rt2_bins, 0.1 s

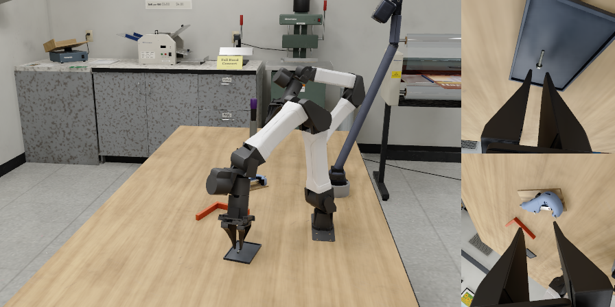R 265 -212 211, 40 47 -79, -71 -38 -59, 33. L 306 514 28, 4 34 -94, -99 11 0, 15. Camera 153 1757 693, 13 -95 -30, -99 -14 0

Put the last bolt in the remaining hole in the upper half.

0 128 128 128 128 128 128 141 128 128 126 128 128 130 205
